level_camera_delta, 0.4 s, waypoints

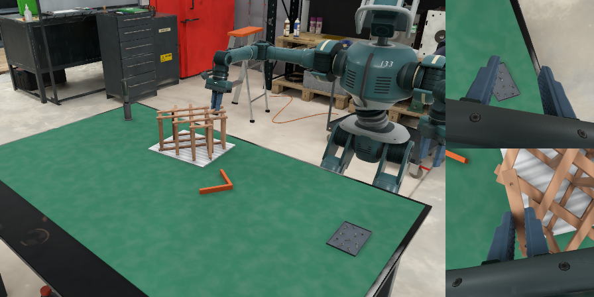R -27 591 1588, -14 97 -19, -79 0 61, 13. L 630 548 1045, 0 100 0, 28 0 -96, 46. Base. Camera 821, 0 44 90, 100 -1 0

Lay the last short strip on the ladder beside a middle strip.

R404517629500544501487 L500500500500500500500 B500500500
